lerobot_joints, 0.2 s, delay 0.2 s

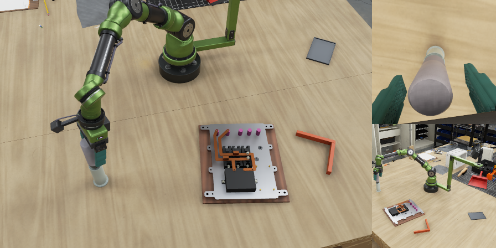R joints 57 46 38 63 -59 86 -156, 438 -357 168, 6 -16 -98, -94 -34 0, 79. Camera 1047 -240 1033, -59 15 -79, 24 97 0
{"j1.pos": 56.7, "j2.pos": 45.8, "j3.pos": 37.7, "j4.pos": 62.9, "j5.pos": -59.0, "j6.pos": 85.7, "j7.pos": -156.2, "grip.pos": 85}

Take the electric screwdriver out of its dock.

{"j1.pos": 56.1, "j2.pos": 48.7, "j3.pos": 36.8, "j4.pos": 60.0, "j5.pos": -59.5, "j6.pos": 85.3, "j7.pos": -157.2, "grip.pos": 66}
